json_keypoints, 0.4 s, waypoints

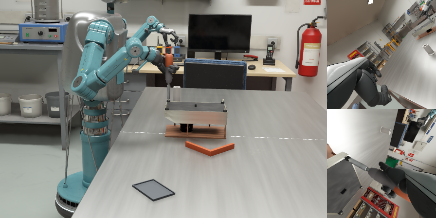R 472 -449 999, 85 -29 -44, 27 96 -11, 0, tips 64 97 79, 21 31 73, 6 32 71. L 401 420 1012, 35 -24 -91, -74 52 -43, 15, tips 17 -25 106, 17 -68 108, 7 -44 74. Base. Camera 518 -2195 1323, -6 96 -26, 100 7 2
{"right": {"points": [369.7, -414.0, 1051.9, 469.2, -458.3, 1000.6, 474.6, -439.2, 998.3], "thumb": [64.3, 96.6, 79.4], "index": [20.9, 31.4, 72.6], "middle": [5.9, 31.7, 70.7]}, "left": {"points": [358.9, 449.3, 1120.6, 387.6, 429.3, 1004.5, 413.8, 410.9, 1019.5], "thumb": [17.2, -25.4, 106.4], "index": [17.3, -68.0, 107.7], "middle": [6.5, -43.6, 74.3]}, "base": [0.0, 0.0, 0.000]}

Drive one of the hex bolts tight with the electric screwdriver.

{"right": {"points": [369.6, -413.8, 1047.5, 469.2, -458.3, 996.6, 474.6, -439.2, 994.3], "thumb": [63.8, 96.2, 79.5], "index": [21.8, 31.9, 65.3], "middle": [4.9, 36.5, 60.9]}, "left": {"points": [359.9, 449.4, 1120.9, 388.7, 429.5, 1004.7, 415.0, 411.1, 1019.8], "thumb": [17.2, -25.1, 106.2], "index": [17.4, -67.2, 108.1], "middle": [6.6, -43.7, 73.7]}, "base": [0.0, -1.1, 0.000]}
